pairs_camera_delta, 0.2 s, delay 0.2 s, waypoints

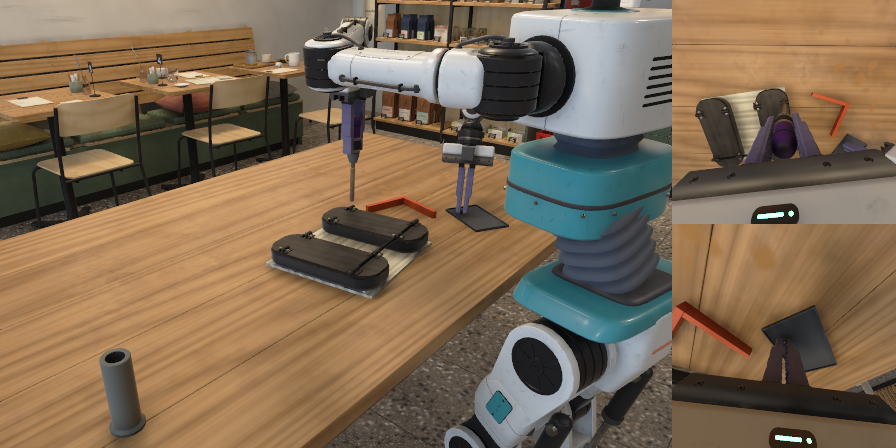R 330 -40 1455, -11 99 5, 96 11 -26, 6. L 40 -183 1317, -1 91 41, 54 -34 77, 32. Base. Camera 565, 0 -92 -40

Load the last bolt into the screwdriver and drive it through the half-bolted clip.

R: position x=+7 y=-2 z=+3 rotation rx=+0.0 ry=+0.8 rz=+0.5 grip=+4 | L: position x=+1 y=-1 z=-1 rotation rx=-0.1 ry=+0.3 rz=-0.2 grip=-32 | base forward=+0 left=+0 turn_left=+0.0
